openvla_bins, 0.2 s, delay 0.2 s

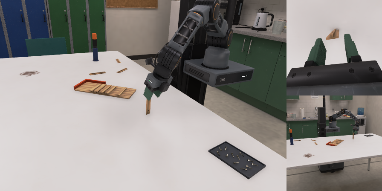R 38 -7 906, -31 69 66, 76 -24 61, 42. Base. Camera 469, 3 -91 -41

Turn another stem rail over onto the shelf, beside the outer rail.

129 130 129 138 124 138 113 128 128 128
